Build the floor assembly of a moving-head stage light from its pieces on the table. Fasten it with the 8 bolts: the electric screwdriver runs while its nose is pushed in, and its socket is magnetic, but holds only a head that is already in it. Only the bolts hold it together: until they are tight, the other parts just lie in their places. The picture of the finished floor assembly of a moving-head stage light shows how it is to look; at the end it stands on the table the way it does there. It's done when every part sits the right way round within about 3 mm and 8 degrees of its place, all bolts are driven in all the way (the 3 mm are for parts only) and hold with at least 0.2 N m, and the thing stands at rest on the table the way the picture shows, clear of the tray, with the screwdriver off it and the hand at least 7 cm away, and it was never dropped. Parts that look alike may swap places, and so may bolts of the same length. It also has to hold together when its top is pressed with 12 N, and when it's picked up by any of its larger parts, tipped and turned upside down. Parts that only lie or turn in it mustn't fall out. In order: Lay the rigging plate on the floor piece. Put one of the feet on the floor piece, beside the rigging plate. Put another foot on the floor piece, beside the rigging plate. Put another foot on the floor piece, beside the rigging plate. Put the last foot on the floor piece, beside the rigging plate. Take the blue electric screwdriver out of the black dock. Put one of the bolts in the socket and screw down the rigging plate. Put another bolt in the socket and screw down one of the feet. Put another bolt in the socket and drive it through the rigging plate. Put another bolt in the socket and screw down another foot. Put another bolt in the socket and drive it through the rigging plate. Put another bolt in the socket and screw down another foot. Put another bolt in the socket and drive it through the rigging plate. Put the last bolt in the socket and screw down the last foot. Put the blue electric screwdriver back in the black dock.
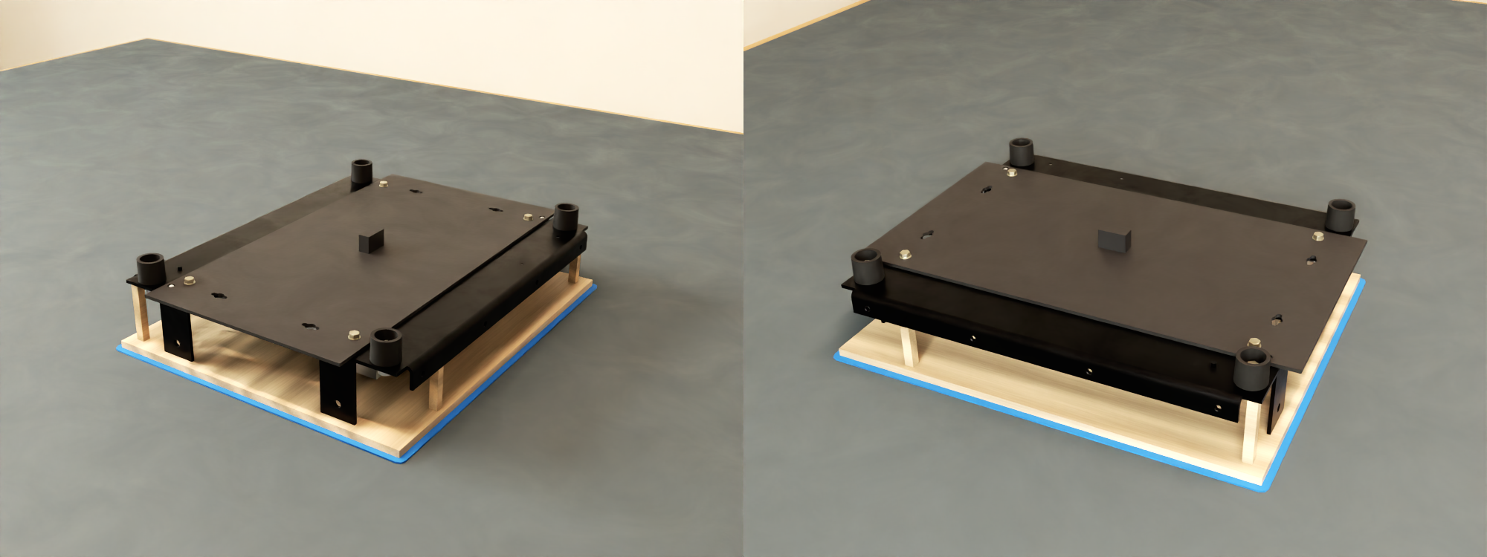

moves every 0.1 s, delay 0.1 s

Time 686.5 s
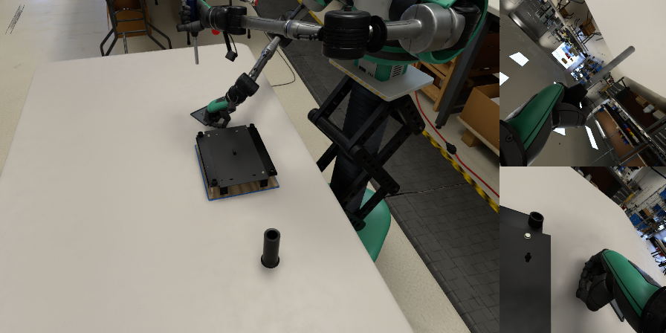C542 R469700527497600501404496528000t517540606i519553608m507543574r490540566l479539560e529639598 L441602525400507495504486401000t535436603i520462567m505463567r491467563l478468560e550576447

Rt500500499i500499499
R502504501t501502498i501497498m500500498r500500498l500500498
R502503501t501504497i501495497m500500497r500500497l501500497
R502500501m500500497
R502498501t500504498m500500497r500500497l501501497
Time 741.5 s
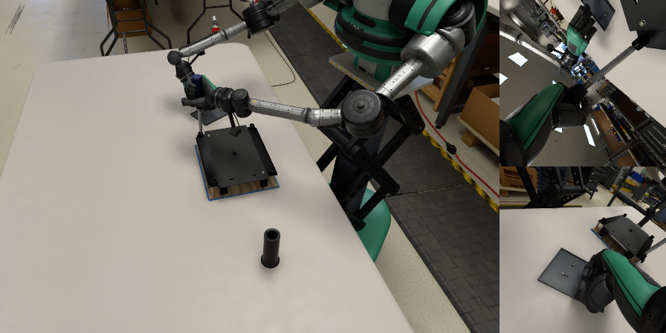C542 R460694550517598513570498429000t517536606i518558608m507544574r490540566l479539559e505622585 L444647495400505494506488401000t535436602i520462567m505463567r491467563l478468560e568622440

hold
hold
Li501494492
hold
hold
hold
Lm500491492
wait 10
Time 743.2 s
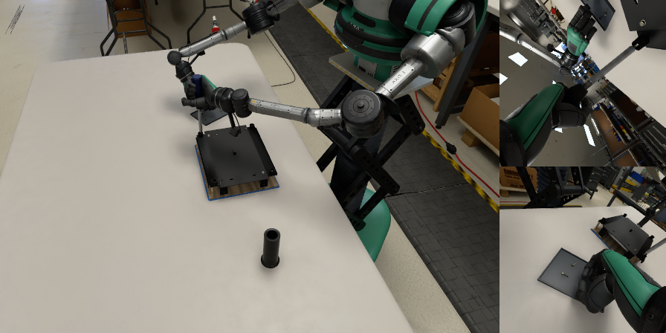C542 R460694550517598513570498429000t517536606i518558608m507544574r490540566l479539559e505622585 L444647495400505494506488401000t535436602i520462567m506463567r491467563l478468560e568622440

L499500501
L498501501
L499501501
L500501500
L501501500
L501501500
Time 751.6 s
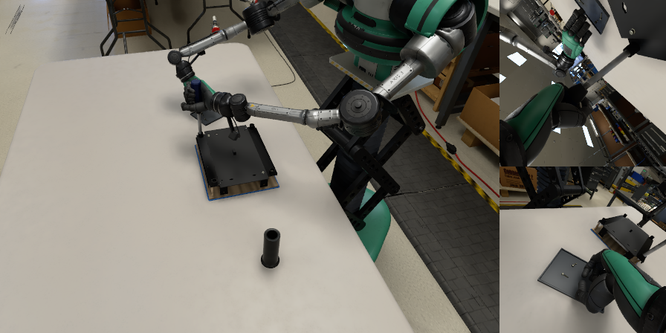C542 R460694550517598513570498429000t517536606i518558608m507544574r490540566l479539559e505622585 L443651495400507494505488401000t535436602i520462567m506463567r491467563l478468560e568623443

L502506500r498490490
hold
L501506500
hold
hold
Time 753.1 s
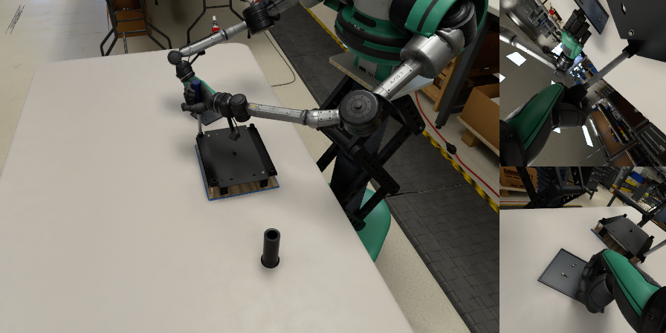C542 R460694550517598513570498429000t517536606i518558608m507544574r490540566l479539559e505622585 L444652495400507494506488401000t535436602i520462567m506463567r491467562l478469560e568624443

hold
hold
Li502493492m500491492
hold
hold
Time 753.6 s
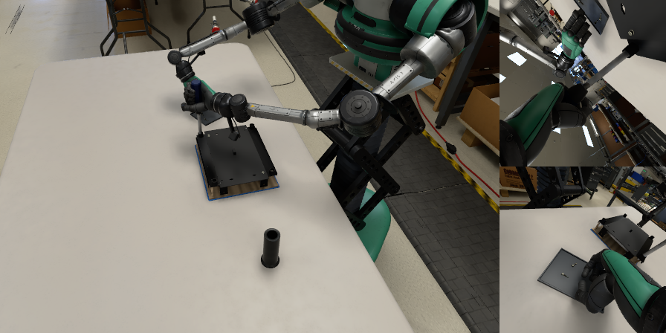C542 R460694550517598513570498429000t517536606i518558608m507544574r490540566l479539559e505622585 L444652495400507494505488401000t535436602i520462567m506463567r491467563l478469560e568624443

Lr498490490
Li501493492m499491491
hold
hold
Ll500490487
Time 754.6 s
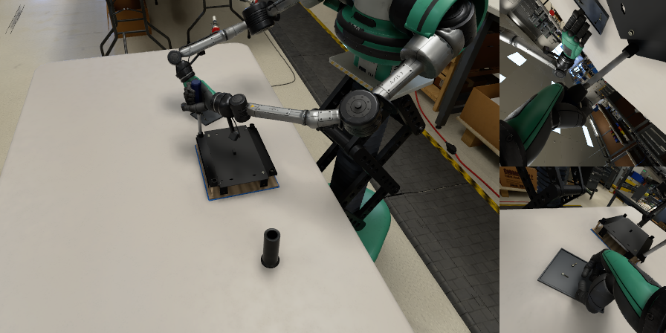C542 R460694550517598513570498429000t517536606i518558608m507544574r490540566l479539559e505622585 L444651495400507494505488401000t535436602i520462567m505463567r490467563l478468560e568623443

L501489500
L501486500
L502484500500500500500r499489491
L502488500
L501490501
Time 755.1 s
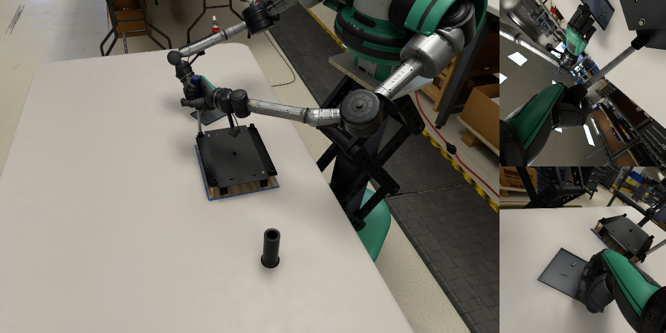C542 R460694550517598513570498429000t517536606i518558608m507544574r490540566l479539559e505622585 L444645495400506493506488401000t535436602i520462567m505463567r491467563l478468560e568621439

L500493501
L500497500r499490490
hold
hold
hold
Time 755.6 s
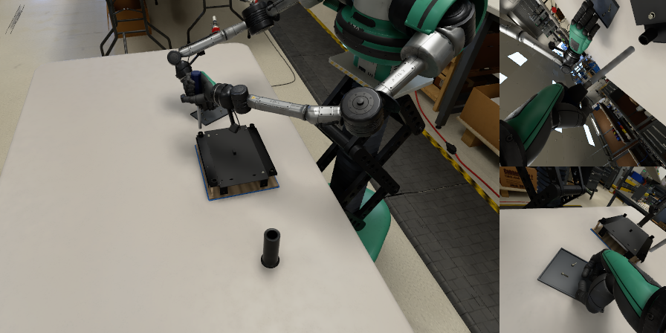C542 R460694550517598513570498429000t517536606i518558608m507544574r490540566l479539559e505622585 L444644495400506493506488401000t535436602i520462567m505463567r491467563l478468560e567619438

hold
Li501494491
hold
hold
hold
Li501493492m500491491
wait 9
Lm500491492
hold
hold
hold
hold
hold
Ll499490488
hold
hold
hold
hold
Li500493492
hold
hold
Ll499491487
hold
hold
Li501493492
hold
hold
Ll500491487
hold
Lm499491491r498490490
hold
hold
hold
Ll500491486
Lr499490490
Lm500491491
hold
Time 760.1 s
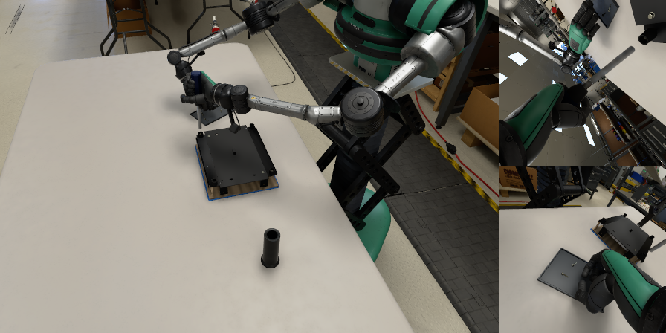C542 R460694550517598513570498429000t517536606i518558608m507544574r490540566l479539559e505622585 L444644495400506493506488401000t535436602i520462567m505463567r491467563l478468560e567619438

hold
hold
hold
hold
Lr499490490
hold
hold
hold
hold
Lm500491492
hold
hold
hold
Ll501491487
hold
hold
hold
hold
hold
Ll500491486
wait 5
Ll499491487
hold
hold
hold
hold
Ll500491487
hold
Li501493492
hold
hold
hold
hold
R501500501
R505501505500499500500
R510504509500498500500
R514508512500498500500
R515511513500498500500
R510511509
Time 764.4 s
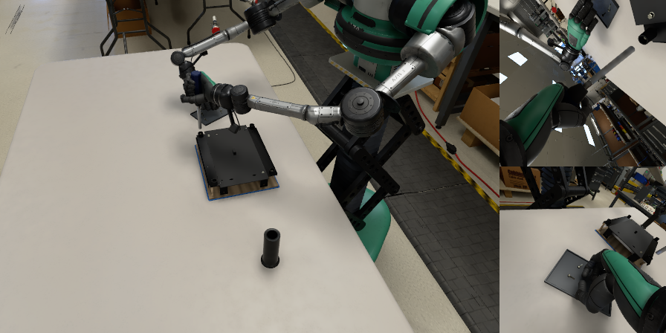C542 R465698555516598514572498431000t517536606i518558608m507544574r490540566l479539559e508624591 L444644495400506494506488401000t535436602i520462567m505463567r491467563l478468560e567619438

R504508504
R501505500
hold
Rt500499501
hold
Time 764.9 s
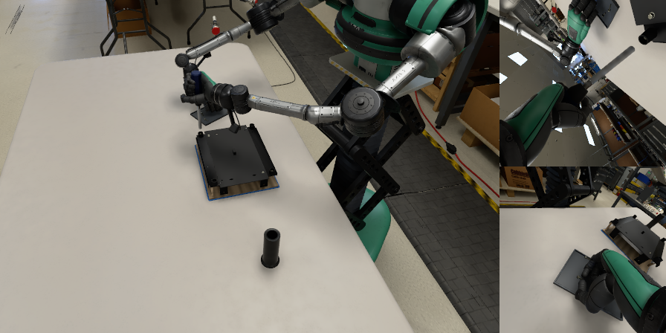C542 R466699556516598514573498431000t518536606i518558608m507544574r490540566l479539559e509624591 L444644495400505493506488401000t535436602i520462567m505463567r491467563l478468560e567619439

hold
Ri500500501
Rt499500501i500498500 Lm500491491
Rt499503501i500496501
Ri500495501
Ri501495500
Rt500503501
hold
R501503500t500498500
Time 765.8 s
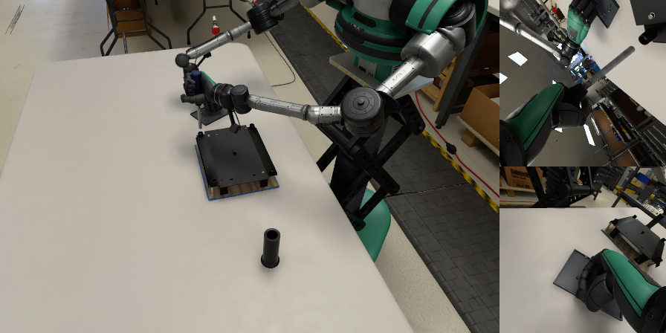C542 R466699556516598514573498431000t518539606i519552608m507544574r490540566l479539559e509624591 L444644495400505494506488401000t535436602i520462567m506463567r491467563l478468560e567619439

R501502500t500500499i500497498r500500499
R501501500t500503498i500495497m500500497r500500497l500500497
R500499500t500504498i501495497 Ll501491487
R500497500t500505498m500500497r500500497
R500494500m500500497r500500497l501501498
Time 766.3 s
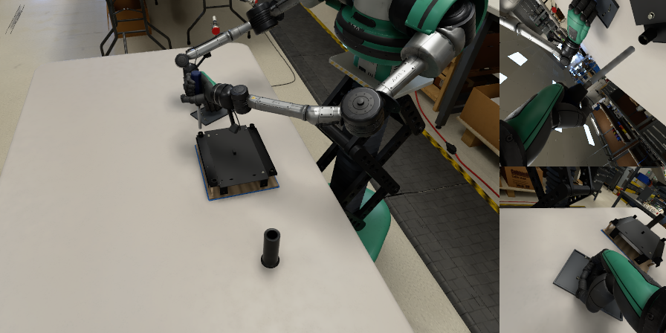C542 R466699556516598514573498431000t518539606i519551607m507544571r490540563l479539557e509624592 L444644495400506493506488401000t535436602i520462567m506463567r491467563l478468560e567619438

R500492500m500500497l501501498 Lm500491492
R500493500m500500497r500500497l501501498 Lr499489491l500491487
Rm500500497r500500497l500500498
Rm500500497l500500498
Rm500500497r500501497l500500498
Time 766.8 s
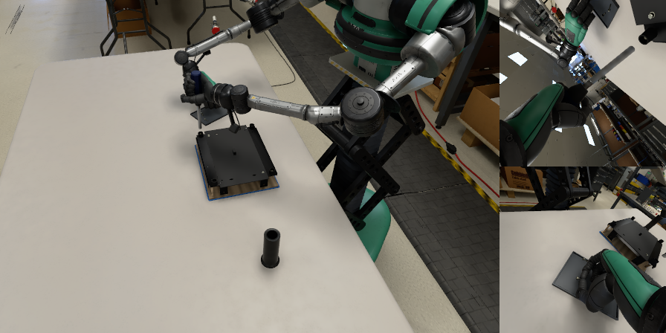C542 R466696556516598514573498431000t518539606i520552608m507544567r490540559l479540554e509624593 L444644495400506493506488401000t535436602i520462567m506463567r491467563l478468560e567619438

Rm500500497l500501498
Lr499490490
Rm500501498r500501499l500501499
hold
Rr499501499 Ll499491487
Rr499501499
hold
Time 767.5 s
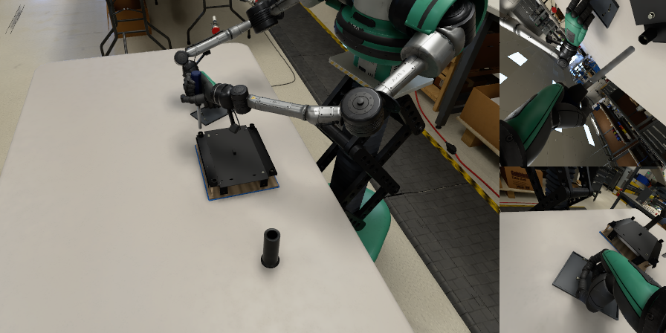C542 R466696555516598514573498431000t518539606i520552608m507545563r490542556l478542551e509624593 L444644495400506493506488401000t535436602i520462567m505463567r491467563l478468560e567619438

hold
hold
Lm499491491
hold
hold
Ll500491487
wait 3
L500498501
R500497499t501505498 L500494502
R501495498 L500488505
R501493495500501499500 L500480511500502499500m500491492
R503493492499503497500 L500473518500503499500
R503494487499505496500 L498465525500504500500r498490490
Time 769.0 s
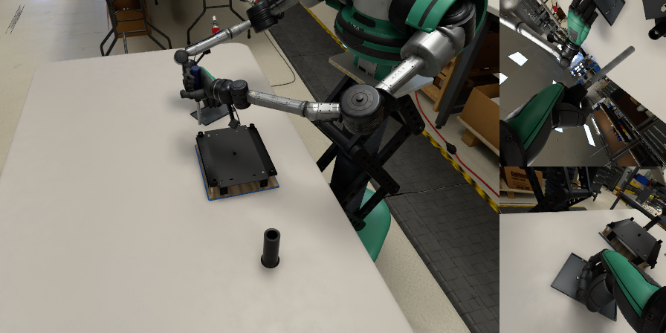C542 R466694553518597513571496430000t518539606i520552608m507545563r490542556l478542551e509624593 L444636499400506496504488401000t535436602i520462567m505463567r491467563l478468560e564613437

R504496484500506495500 L497461530500505499500
R505496482500507494500 L497458533500506499500
R506496480499508493500 L497458532500506499500
R506496477498510492500 L498458533500507499500
R506496476498511491500 L498459532500507499500
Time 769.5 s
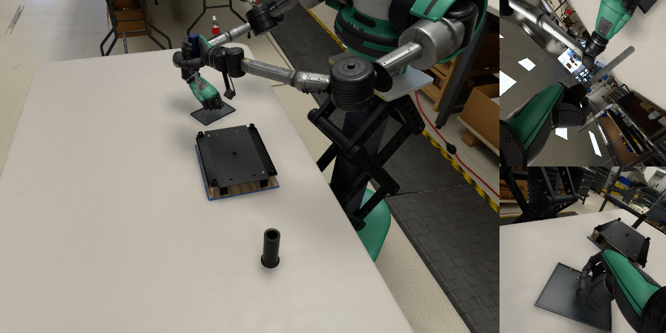C542 R469692544531595509560488421000t518539606i520552608m507545563r490542556l478542551e508625588 L442616516400506506493487401000t535436602i520462567m505463567r490467563l478468560e555595440

R506496476498512490500 L498463529500506499500
R506496475498513489500 L498469524500505499500r499490490
R505495475498514488500 L499478517500504500500
R505494477497514488500 L500486511500503500500
R503492479497514489500 L500493505
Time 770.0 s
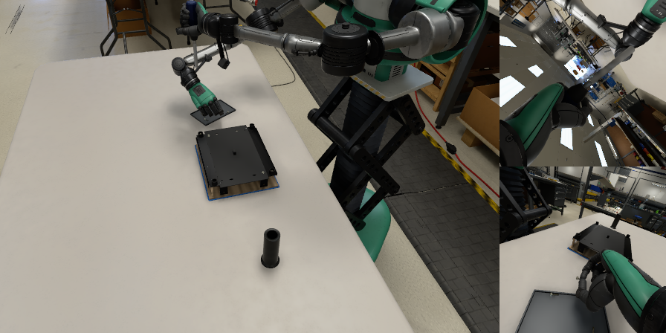C542 R472690532548588498539476411000t518539606i520552608m507545563r490542556l478542551e509628581 L441603527401506514486487402000t535436602i520462567m505463567r491467563l478468560e551583447

R503492481496513489500 Li500493491
R502491482496513488500
R502490483496513488500e503503499
R501489485496513488500
R500488487495513488500
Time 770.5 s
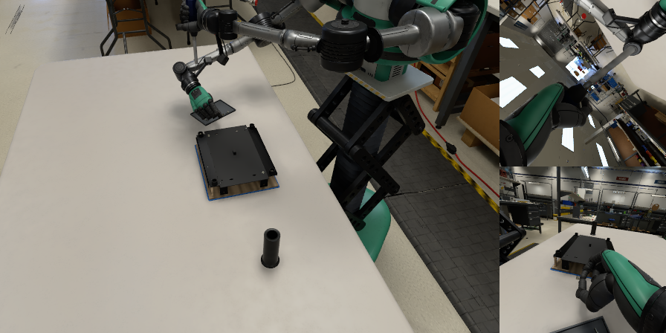C542 R474684521564574477508464407000t518539606i520552608m507545563r490542556l478542551e510630580 L441602528401506514485487402000t535436602i520462567m505463567r491467563l478468560e550582447

R499488487495513487500
R499487487495512487500
R499488489495512487500
R498487490494512487500
R498486491494512487500 L501499500i501493492
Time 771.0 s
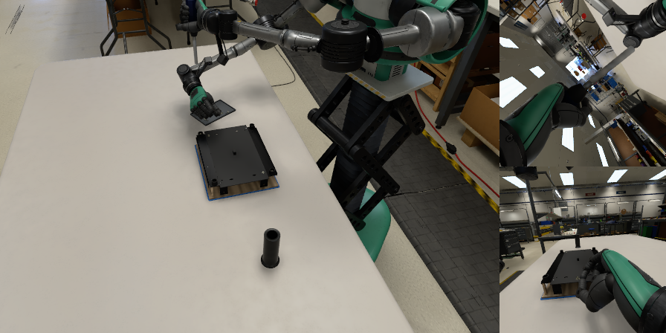C542 R474677514572555457479458412000t518539606i520552608m507545563r490542556l478542551e514634581 L441602528401506514485487402000t535436602i520462567m505463567r491467563l478468560e550582447

R498485491494511487500
R497485492494511486500
R497484492494511486500
R496484493494510486500
R496484495494510485500 Lm500491491
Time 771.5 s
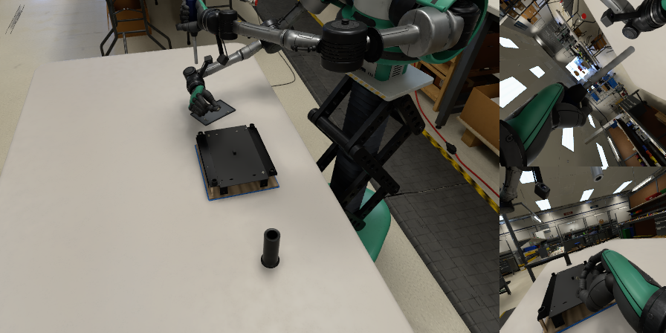C542 R472668509572531438452458423000t518539606i520552608m507545563r490542556l478542551e520638583 L441602528401506514485487402000t535436602i520462567m505463567r491467563l478468560e551582447

R495484497494510485500
R495483500495509485500e513507511
R493482503495509486500 Lr499489490
R493484506494509485500
R492484508494509485500
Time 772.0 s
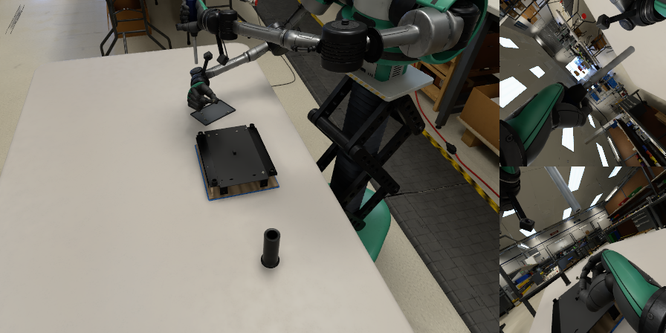C542 R468659508566506425430467436000t518539606i520552608m507545563r490542556l478542551e527642588 L441602528401506514485487402000t535436602i520462567m505463567r491467563l478468560e550582447

R492486511495509485500 Ll501491487
R490486515495509485500
R490487517495508485500 Lm500491492
R490488518495508485500
R491489518495507486500 Ll500491487
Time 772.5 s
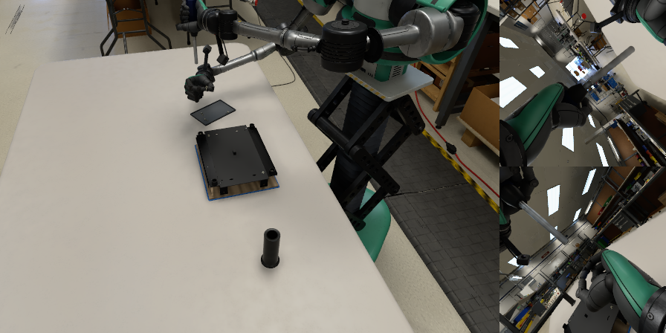C542 R462651516552484416415484450000t518539606i520552608m507545563r490542556l478542551e534644594 L441602528401506515485487402000t535436602i520462567m506463567r491467563l478468560e550582447

R491489517496506488500
R491489516497505489500e511502505
R493490514497505491500
R494490512497504492500
R496490509498503494500
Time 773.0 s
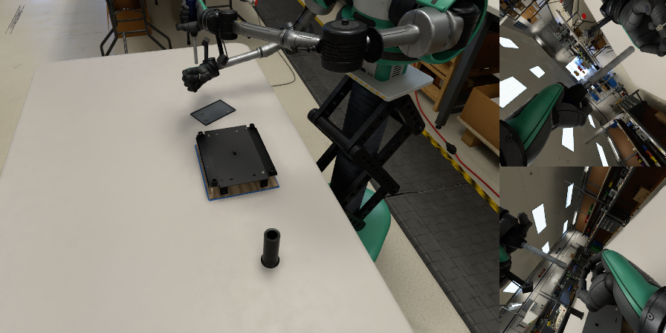C542 R458645523539470413409498459000t518539606i520552608m507545563r490542556l478542551e540645597 L441602528401506514485487402000t535436602i520462567m506463567r491467563l478468560e550582447

R497490507499502495500 Li501493492
R499491504t501505497
R499493501
R500496500i500496498 Ll499491487
R501498499
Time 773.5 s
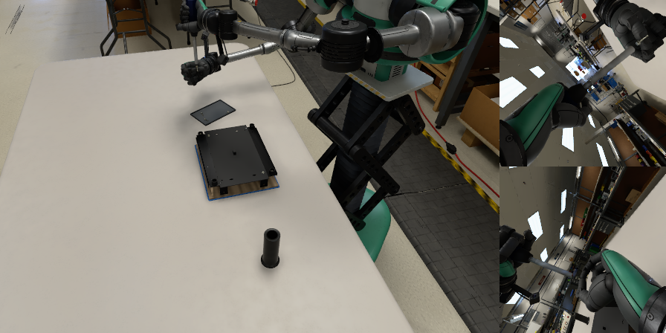C542 R456641525536468413408502461000t518539606i520552608m507545563r490542556l478542551e541644599 L441602528401506514485487402000t535436602i520462567m506463567r491467563l478468560e550582447

R501499500
Lr499489491
hold
hold
hold
hold
Lr499490490
hold
Ll500491487
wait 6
Lr498490490
hold
Lm499491492
hold
hold
hold
hold
hold
Rt500505497
hold
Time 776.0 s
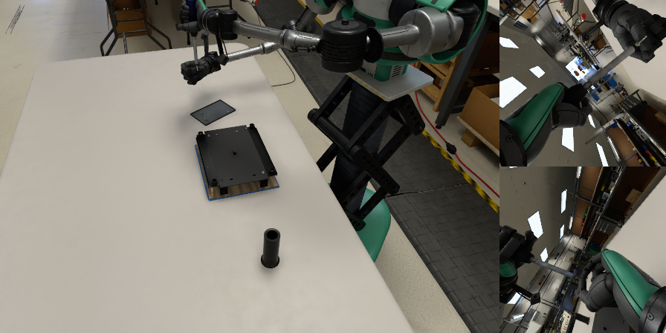C542 R456641525537468413408502461000t518539606i519552608m507545563r490542556l478542551e541644599 L441602528401506514485487402000t535436602i520462567m505463567r490467563l478468560e550582447

Lm500491492r499489491
hold
hold
hold
Lr499490490
hold
hold
hold
hold
hold
Lm500491491
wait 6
L501499501500503499500
R500499500500498500500 L501499502500506499500
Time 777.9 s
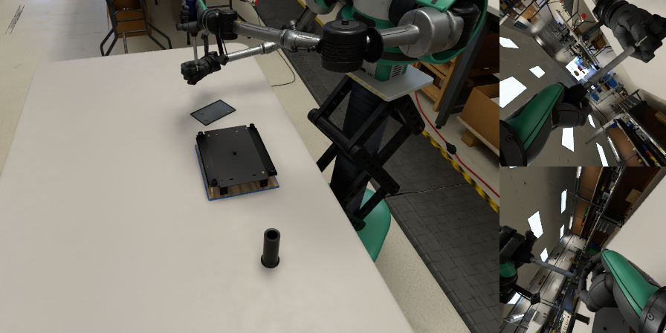C542 R456641525537468413408502461000t518539606i519552608m507545563r490542556l478542551e541644599 L441602528401506516483487402000t535436602i520462567m505463567r491467563l478468560e550582447

R500499499500495500500 L501499505500512500500e498509505
R500498499500493500500 L501499506500516500500
R500498500500495500500 L501500505500514499500m500491492
R500498500500497500500 L501497503500509499500
hold
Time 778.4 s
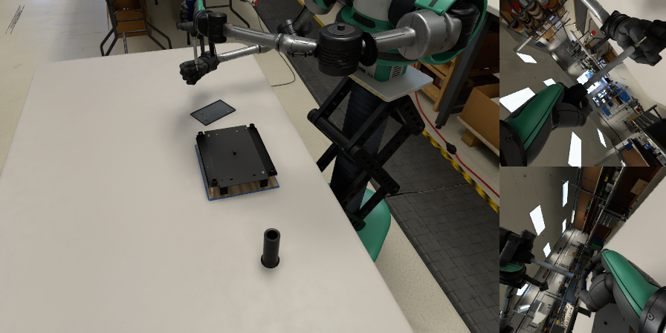C542 R457641525544468416412502453000t518539606i519552608m507545563r490542556l478542551e537643599 L441602531407507537463487408000t535436602i520462567m506463567r491467563l478468560e549586450

L501499501
hold
hold
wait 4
Ll501490487
Li500493492
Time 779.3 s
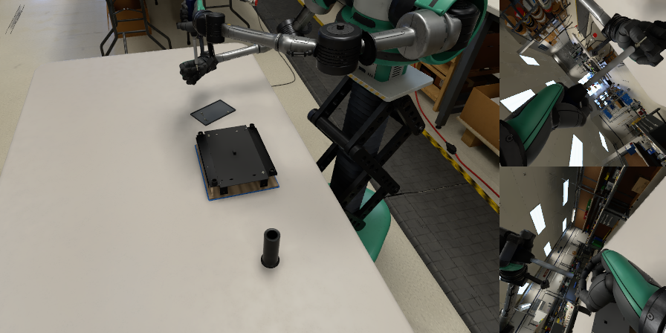C542 R457641525544468416412502453000t518539606i519552608m507545563r490542556l478542551e537643599 L442602532407507537463488408000t535436602i520462567m506463567r491467563l478468560e549586451

hold
Ll500491487
hold
hold
hold
hold
hold
Ll499491487
hold
hold
hold
hold
Li501493493
hold
hold
Li501493492
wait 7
Ll500491487
hold
Rt500505497
hold
Lm499491491
hold
hold
hold
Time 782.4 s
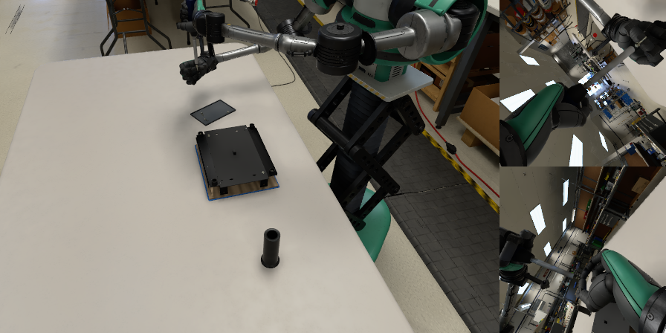C542 R457641525544468416412502453000t518539606i519552608m507545563r490542556l478542551e537643599 L442602532407507537463488408000t535436602i520462567m505463567r491467563l478468560e549586451

hold
R500499500500499500500
R500498500500498500500
R500496501500497500500
R500496501500496500500
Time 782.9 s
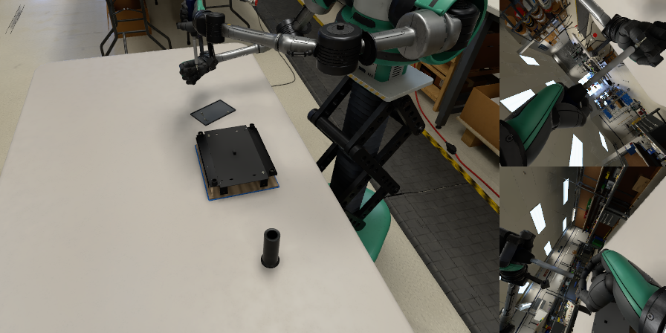C542 R457640525546468417413502451000t518539606i519552608m507545563r490542556l478542551e535642599 L442602532407507537463488408000t535436602i520462567m505463567r491467563l478468560e549586451

R500497500500496500500 Lm500491492
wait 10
Lm500491491
hold
Li501494491
hold
hold
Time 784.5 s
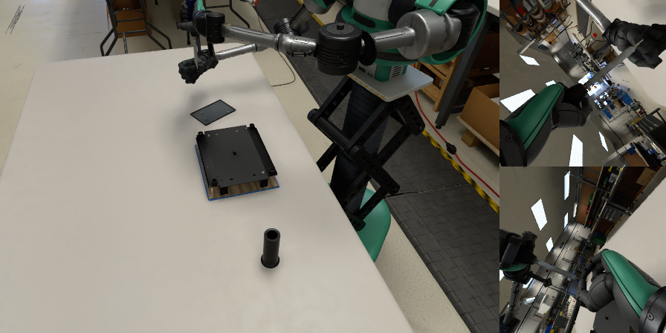C542 R457640525549468419415502448000t518539606i519552608m507545563r490542556l478542551e534642599 L442602532407507537463488408000t535436602i520462567m505463567r490467563l478468560e549586451

Lr498490490
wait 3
Li500493492
hold
Lm500491492
hold
Lr499490490
R501498500 Li501493492
R501497499 Ll501490487
R501497499500499500500
R501499500500497500500
R500499500500494500500
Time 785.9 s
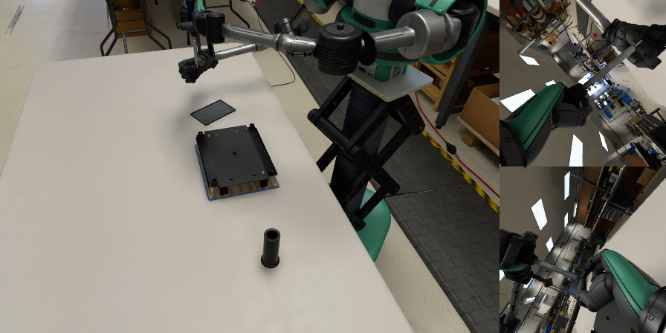C542 R457639525550468420416502447000t518539606i519552608m507545563r490542556l478542551e533641599 L442602532407507537463487408000t535436602i520462567m506463567r491467563l479468560e549586451

R500499500500492500500 L500499500500500500500l500491487
R500499500500489501500
R500499499500487501500
R499498499500486500500 Lr499489491
R500499499500487500500 Ll499491487
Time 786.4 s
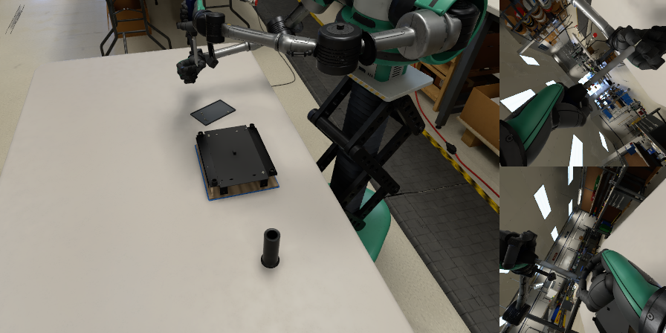C542 R457639525563468430426501433000t518539606i519552608m507545563r490542556l478542551e523638594 L442602532407507537463488408000t535436602i520462567m506463567r491467563l478468560e549586451

R500499500500490500500
R500499500500493500500
R501499500500496500500
R501501499
hold
